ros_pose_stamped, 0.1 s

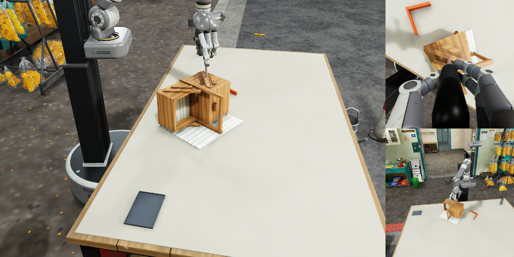R 545 -353 312, 1 -1 -100, 41 -91 1, 17, tips 0 -23 175, 30 16 177, 0 18 177, -30 95 176. Base. Camera 486 -1762 855, 1 84 -55, 100 -1 0
pose: {position: {x: 0.5448, y: -0.3526, z: 0.3122}, orientation: {x: 0.978, y: 0.209, z: 0.006, w: 0.005}}
gripper: {position: 0.0171}
thumb: {thumb_x: 0.0000, thumb_y: -0.0227, thumb_z: 0.1750}
index: {index_x: 0.0303, index_y: 0.0164, index_z: 0.1774}
middle: {middle_x: 0.0000, middle_y: 0.0177, middle_z: 0.1767}
ring: {ring_x: -0.0303, ring_y: 0.0947, ring_z: 0.1764}
base: {forward: 0.0000, left: 0.0000, turn_left: 0.000}

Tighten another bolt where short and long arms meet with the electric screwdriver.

pose: {position: {x: 0.5427, y: -0.3536, z: 0.3081}, orientation: {x: 0.978, y: 0.209, z: -0.004, w: 0.004}}
gripper: {position: 0.0027}
thumb: {thumb_x: 0.0000, thumb_y: -0.0011, thumb_z: 0.1655}
index: {index_x: 0.0303, index_y: -0.0017, index_z: 0.1695}
middle: {middle_x: 0.0000, middle_y: 0.0018, middle_z: 0.1698}
ring: {ring_x: -0.0303, ring_y: 0.0943, ring_z: 0.1765}
